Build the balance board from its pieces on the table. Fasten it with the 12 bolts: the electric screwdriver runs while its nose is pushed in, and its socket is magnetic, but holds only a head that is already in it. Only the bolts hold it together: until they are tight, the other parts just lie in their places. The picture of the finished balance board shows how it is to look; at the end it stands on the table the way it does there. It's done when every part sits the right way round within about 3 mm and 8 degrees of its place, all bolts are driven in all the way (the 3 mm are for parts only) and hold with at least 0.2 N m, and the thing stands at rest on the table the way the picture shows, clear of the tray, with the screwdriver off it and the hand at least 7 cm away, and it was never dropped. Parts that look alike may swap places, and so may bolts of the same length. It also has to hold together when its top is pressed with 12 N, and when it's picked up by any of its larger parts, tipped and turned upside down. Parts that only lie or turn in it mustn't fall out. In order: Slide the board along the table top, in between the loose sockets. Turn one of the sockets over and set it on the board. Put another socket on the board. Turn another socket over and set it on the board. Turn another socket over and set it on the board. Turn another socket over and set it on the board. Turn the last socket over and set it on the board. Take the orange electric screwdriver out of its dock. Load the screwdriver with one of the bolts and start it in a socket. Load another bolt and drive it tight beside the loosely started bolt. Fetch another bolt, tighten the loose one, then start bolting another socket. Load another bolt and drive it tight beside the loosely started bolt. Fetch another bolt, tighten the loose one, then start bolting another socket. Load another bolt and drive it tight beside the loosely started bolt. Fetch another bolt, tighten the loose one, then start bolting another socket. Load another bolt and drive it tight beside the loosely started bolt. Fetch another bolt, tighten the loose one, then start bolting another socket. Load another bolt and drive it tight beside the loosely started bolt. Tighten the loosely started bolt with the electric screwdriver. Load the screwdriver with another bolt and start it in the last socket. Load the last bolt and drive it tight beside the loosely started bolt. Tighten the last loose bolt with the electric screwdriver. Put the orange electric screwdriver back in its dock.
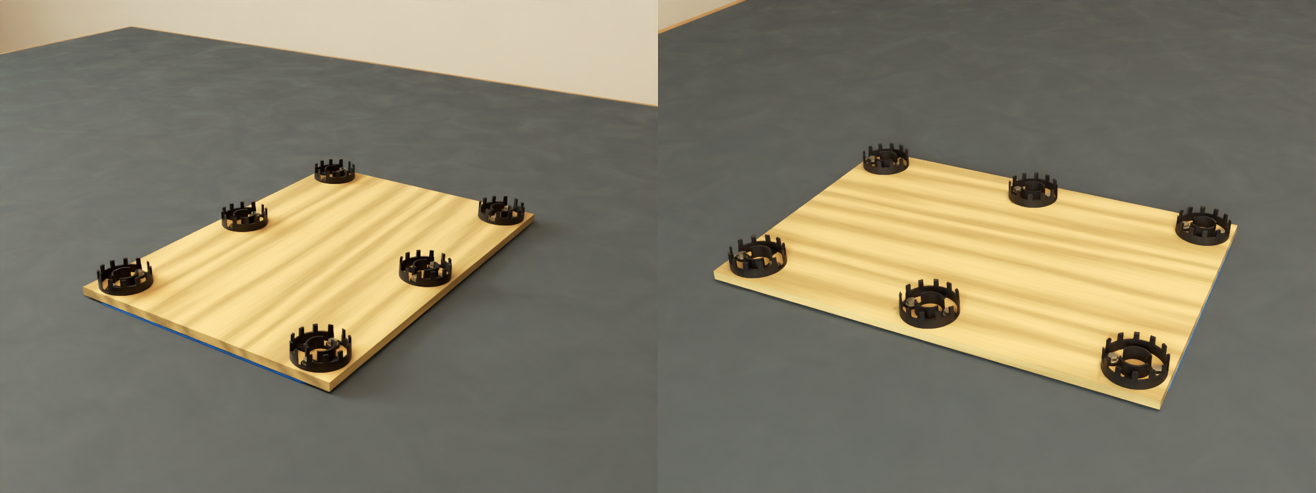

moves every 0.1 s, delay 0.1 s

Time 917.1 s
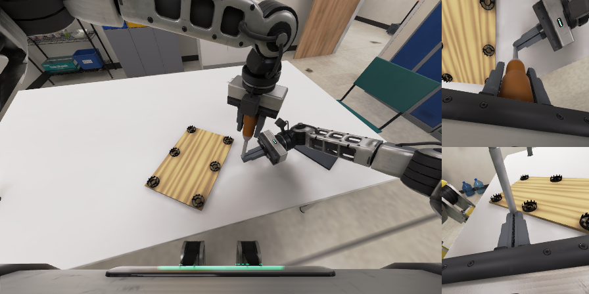C552 R519602319408520467467500594002e603558282 L519569319500600500588500452037e451498303 E500552

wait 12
R500500500500499500515
R500500500500499500507
hold
hold
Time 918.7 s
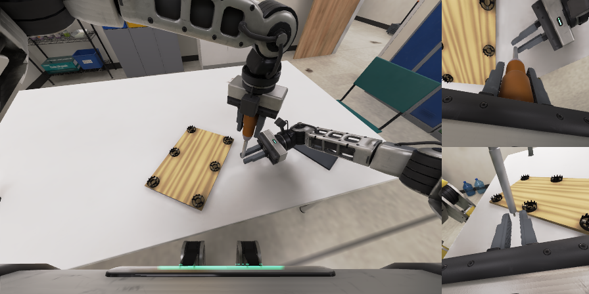C552 R519602319408520466466500594007e602558282 L519569319500600499588500452037e451498303 E500552

L500498499
R502500500 L499496499
R504499501501500500500 L497493499
R506497502503500498500 L491491498
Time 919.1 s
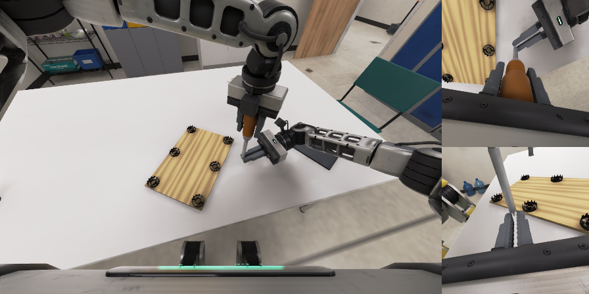C552 R519602319408520466466500594007e602558282 L519569318500600500588500452037e450497303 E500552

R506493503505499496500 L484490496
R506488503510498492500 L475489494500499500500
R506484503516497487500 L466488492500498500500
R503479501521494483500 L458490490
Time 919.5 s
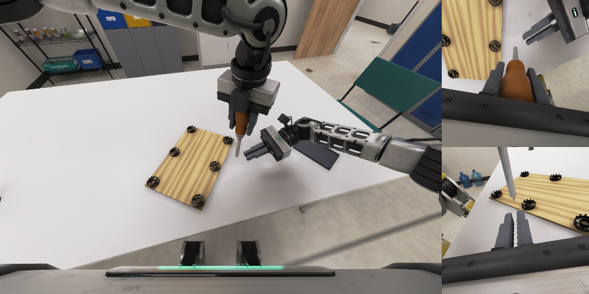C552 R522599320410529467464494593007e606554282 L512565317500600500588500452037e443494302 E500552

R501475501524491479500 L454494489500499500500
R501471501525489477500 L453498489499498500500
R503470501525487476500 L453500490e457497483
R503469501523484475500 L452503489500498501500
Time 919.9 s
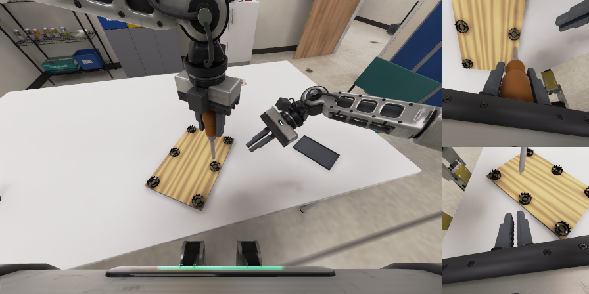C552 R523586321432569475445474580007e610534284 L490562312501600499589499455037e418491295 E500552

R503468501521483474500 L452506489
R503468501520482473500e479457518 L453509490500498500500
R504468500517482474500 L455510490
R504471500513484477500 L456512489499498501500
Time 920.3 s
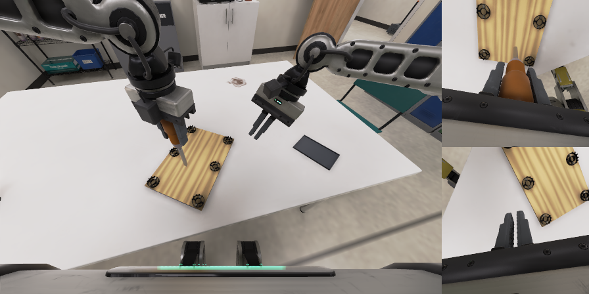C552 R524574321465593487421478557007e604520290 L471565308501600500590500457037e404494287 E500552

R503476501510487480500 L457515489e465515472
R501483501506490486500 L459518490500499500500
R500489501503494491500 L463518491500498500500
R501495501501497496500 L471516492
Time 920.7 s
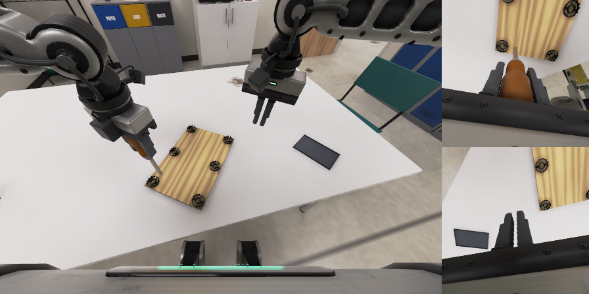C552 R525562322496600499407496537007e595507295 L452571303500600500591499459037e387501275 E500552

R501499500 L480513495
R500501500500500500500 L490508497
L496504499
R500500500 L498501500
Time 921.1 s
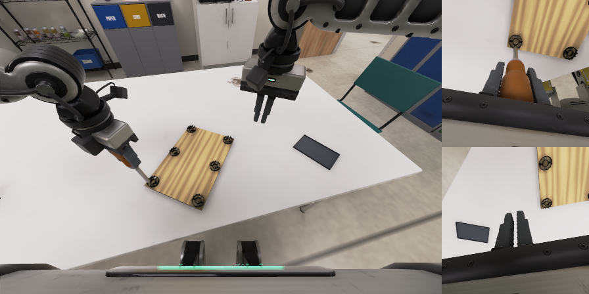C552 R525561322500600500406500534007e593506296 L442577301500600499592499460037e380508267 E500552

L499500500
L500500500
L500500500
hold
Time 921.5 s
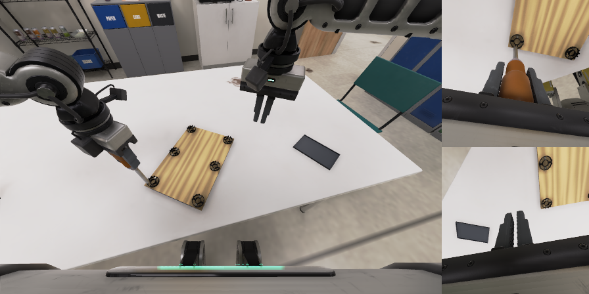C552 R525561322500600500406500535007e593506296 L442578301500600499592500460037e380508267 E500552

hold
hold
hold
hold
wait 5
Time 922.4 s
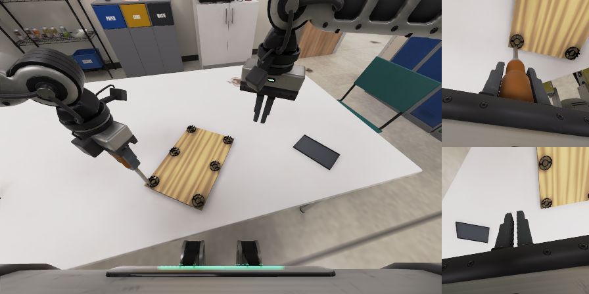C552 R525561322500600500406500535007e593506296 L442578301500600499592500460037e380508267 E500552

hold
hold
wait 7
L501500499
L502502499
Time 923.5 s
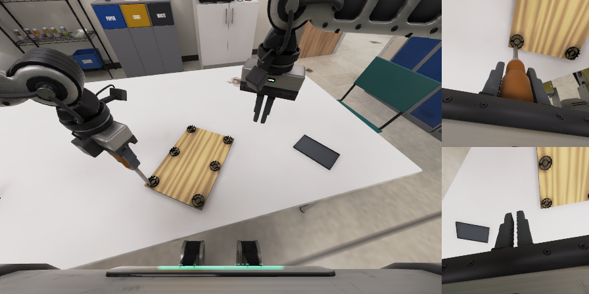C552 R525561322500600500406500535007e593506296 L442578301500600499592500460037e380508267 E500552

L502503499
L501504499
L501504500
L500503500e501497502
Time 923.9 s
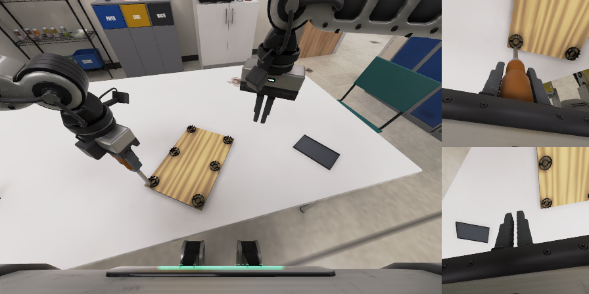C552 R525561322500600500406500535007e593506296 L442580300500600499592500460037e380509267 E500552

L500503500
L500502500
L500501500
L500500500
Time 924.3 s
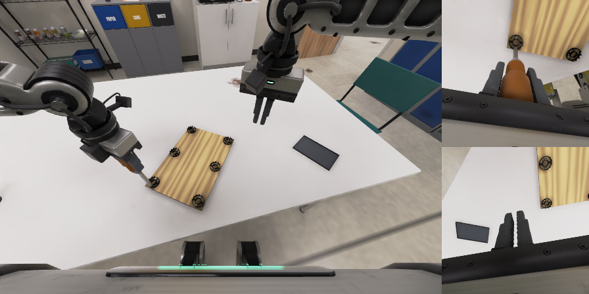C552 R525562322500600500406500535007e593506296 L442582300500600499592500460037e381509268 E500552

L500500500
L500500500
L500500500
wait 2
L500500499
hold
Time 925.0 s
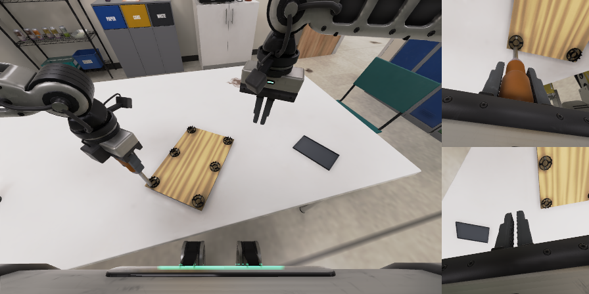C552 R525562322500600500406500535007e593506296 L442583300500600499592500460037e381509268 E500552

L500500500
hold
hold
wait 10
L499500500
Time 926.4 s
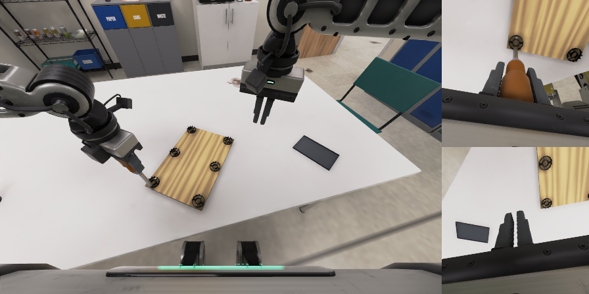C552 R525562322500600500406500535007e593506296 L442583300500600499592500460037e381509268 E500552

L498500501e498505498
hold
L499500501e498506499
L500500500
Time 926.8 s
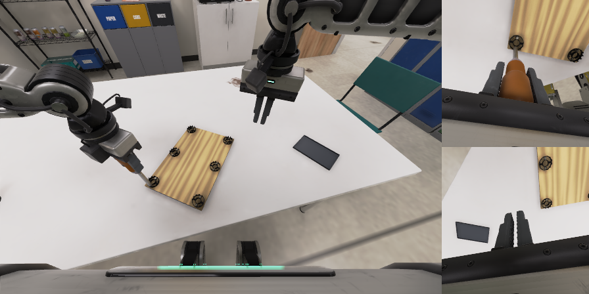C552 R525562322500600500406500535007e593506296 L442583300500600499592500460037e380511268 E500552

L500501499
hold
hold
L501500500
L501500501
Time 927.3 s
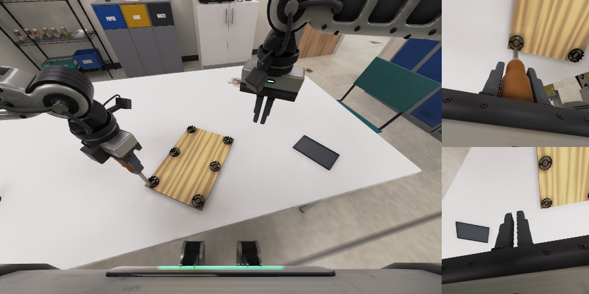C552 R525562322500600500406500535007e593506296 L442584300500600499592500460037e380512268 E500552

L500499501
L499499500
hold
L500500499
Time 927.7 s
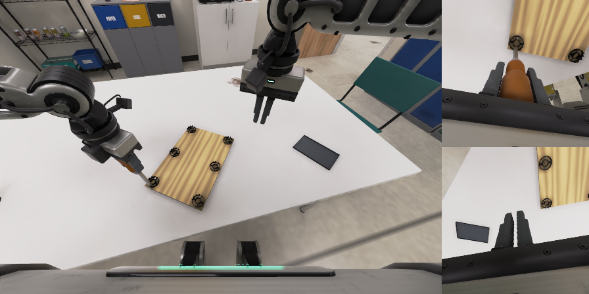C552 R525562322500600500406500535007e593506296 L442584300500600499592500460037e380512268 E500552

L501500500
hold
L501500501
L500501501
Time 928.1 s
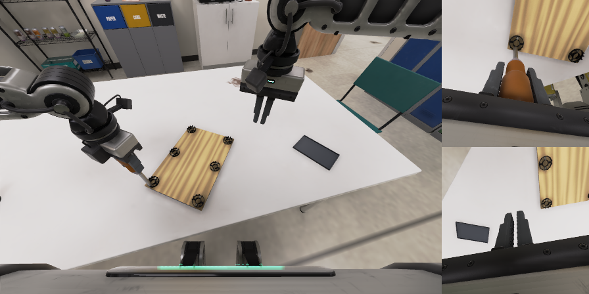C552 R525562322500600500406500535007e593506296 L442584301500600499592500460037e380512268 E500552

hold
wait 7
L500502500
L499503500
L499505500
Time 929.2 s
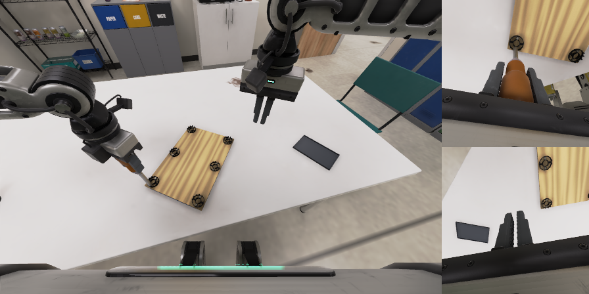C552 R525562322500600500406500535007e593506296 L442584301500600499592500460037e380512268 E500552

L500505500
L500505500
hold
hold
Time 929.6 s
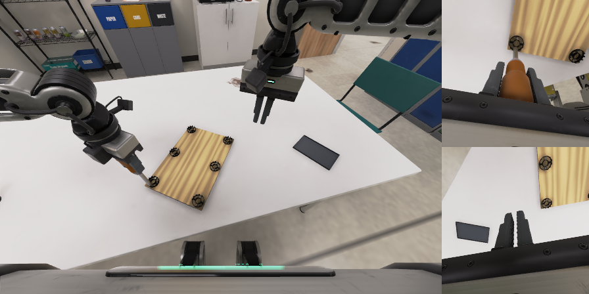C552 R525562322500600500406500535007e593506296 L442585301500600499592500460037e380512269 E500552

L500504500
hold
L500504500
hold
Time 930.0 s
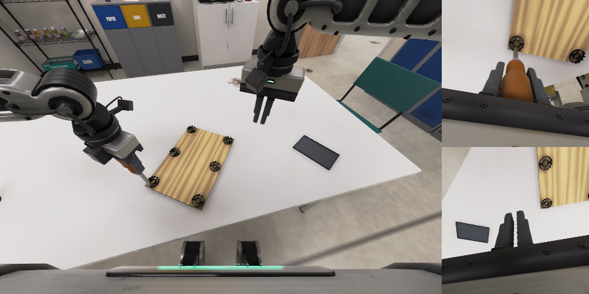C552 R525562322500600500406500535007e593506296 L442585301500600499592500460037e380512269 E500552

L500504500
hold
L500504500
hold
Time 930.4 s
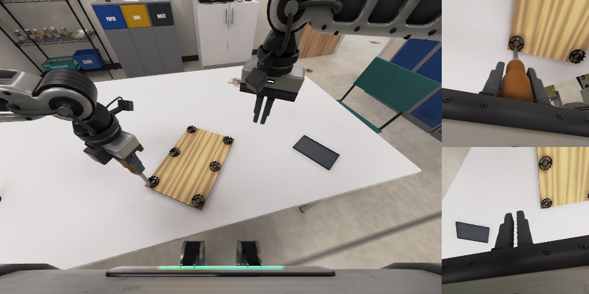C552 R525562322500600500406500535007e593506296 L442585301500600499592500460037e380512269 E500552

L500504500
hold
L500504500
L499504500
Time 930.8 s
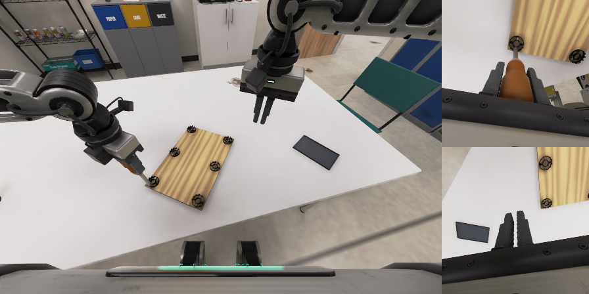C552 R525562322500600500406500535007e593506296 L442585301500600499592500460037e380512269 E500552

hold
L500504500
L500504500
hold
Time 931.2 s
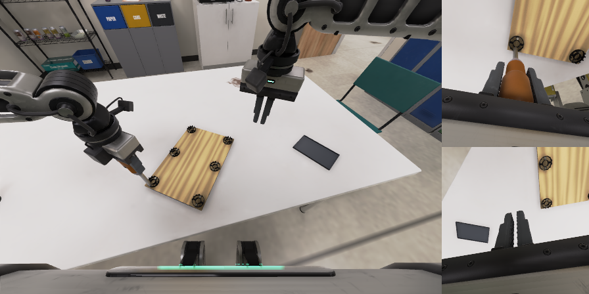C552 R525562322500600500406500535007e593506296 L442585301500600499592500460037e380512269 E500552

L500504500
hold
L500504500
hold
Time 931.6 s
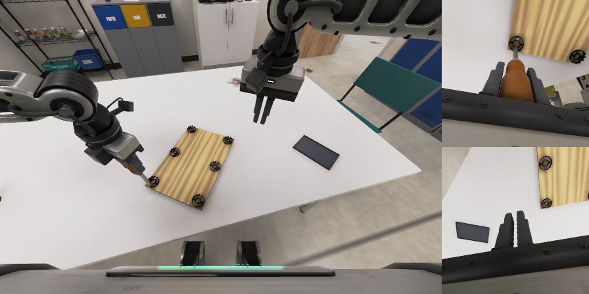C552 R525562322500600500406500535007e593506296 L442586301500600499592500460037e380512269 E500552

hold
hold
hold
hold
